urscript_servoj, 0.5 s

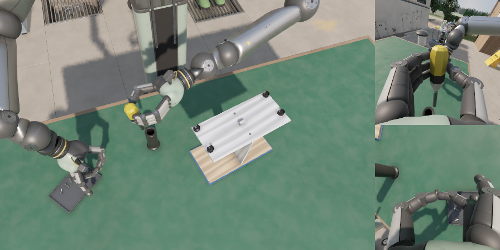R joints 15 52 -18 75 -71 -8 135, 499 -386 824, 20 44 -87, 60 -76 -25, 0, tips 0 -8 129, 23 78 145, 0 5 130, -23 78 145. L joints 45 22 -89 100 5 -6 145, 461 -230 1025, 29 -95 -14, -94 -31 14, 27, tips 0 24 144, 23 -20 146, 0 -20 146, -23 -20 147. Torso joints 842. Base. Camera 863 -233 1634, -46 18 -87, 33 94 2
servoj([0.2632, 0.8995, -0.3102, 1.3111, -1.2453, -0.1344, 2.3581]) # right
rq_move(255) # right
set_thumb([0.000, -0.008, 0.129]) # right
set_index([0.023, 0.078, 0.145]) # right
set_middle([0.000, 0.005, 0.130]) # right
set_ring([-0.023, 0.078, 0.145]) # right
servoj([0.7866, 0.3870, -1.5467, 1.7533, 0.0831, -0.1066, 2.5290]) # left
rq_move(201) # left
set_thumb([0.000, 0.024, 0.144]) # left
set_index([0.023, -0.020, 0.146]) # left
set_middle([0.000, -0.020, 0.146]) # left
set_ring([-0.023, -0.020, 0.147]) # left
set_torso([0.842])
set_base([0.000, 0.000, 0.0000])

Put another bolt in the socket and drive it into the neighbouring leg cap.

servoj([0.0235, 0.8427, -0.1723, 1.2824, -1.1108, 0.3772, 1.9122]) # right
set_thumb([0.000, -0.005, 0.126]) # right
set_middle([0.000, -0.001, 0.126]) # right
servoj([0.7870, 0.3877, -1.5463, 1.7541, 0.0831, -0.1070, 2.5300]) # left
rq_move(231) # left
set_thumb([0.000, -0.001, 0.134]) # left
set_index([0.023, -0.006, 0.141]) # left
set_middle([0.000, -0.008, 0.142]) # left
set_ring([-0.023, -0.006, 0.142]) # left
